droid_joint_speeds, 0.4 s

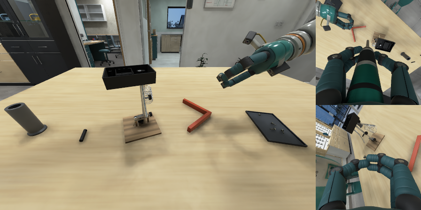R joints 46 60 -32 88 127 -72 60, 463 -167 166, -9 88 -47, 69 -28 -66, 0, tips 0 -5 129, 12 4 130, -12 4 130. L joints 130 27 -78 63 117 -102 7, 461 -56 426, 0 0 -100, -51 86 0, 23, tips 0 20 144, 12 -21 146, -12 -20 146. Torso joints 468. Base. Head 0 35. Camera 196 0 274, 82 0 -58, 0 -100 0

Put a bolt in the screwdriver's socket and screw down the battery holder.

[-0.14, -0.49, 0.21, -0.02, 0.40, 0.16, -0.10, 1.00, 0.000, 0.000, 0.000, 0.000, 0.000, 0.000, 0.000, 0.000, 0.000, 0.00, 0.00, 0.00, 0.00, 0.00, 0.00, 0.00, 0.93, 0.000, 0.000, 0.000, 0.000, 0.000, 0.000, 0.000, 0.000, 0.000, 0.000, 0.000, 0.000, 0.000, 0.00, 0.00]
